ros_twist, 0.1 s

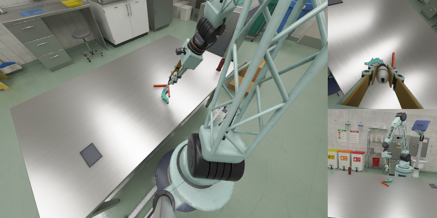R 510 -166 172, 32 27 -91, 86 -48 16, 34. Base. Head -30 56. Camera 41 174 666, 48 -28 -83, -50 -86 0

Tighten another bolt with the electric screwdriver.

twist: {linear: {x: 0.001, y: 0.000, z: 0.010}, angular: {x: 0.00, y: 0.00, z: 0.00}}
gripper: {position: 0.000}
cmd_vel: {linear: {x: 0.000, y: 0.000}, angular: {z: 0.00}}
head: {pan: 0.00, tilt: 0.00}
